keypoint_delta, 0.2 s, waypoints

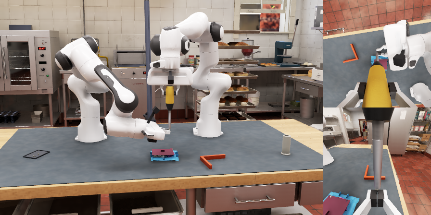R 26 432 1554, 96 15 23, 24 -1 -97, 2. L 38 253 1557, 0 100 -1, -100 0 -1, 37. Camera 612, 0 20 98, 100 0 0

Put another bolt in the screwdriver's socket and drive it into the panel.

R500495500500506496498507505 L500501500509500501489500501
